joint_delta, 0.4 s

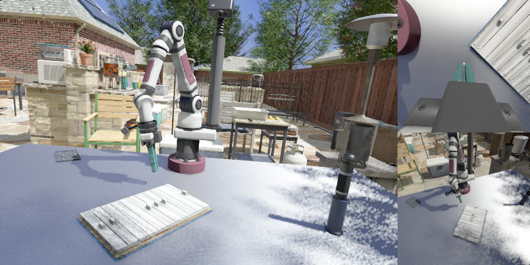R joints 34 22 137 8 35 -144, 217 -102 68, -3 19 -98, 100 -7 -4, 6. Camera 1064 57 396, -98 -1 -21, -3 100 7

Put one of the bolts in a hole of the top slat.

R454571484689498341494
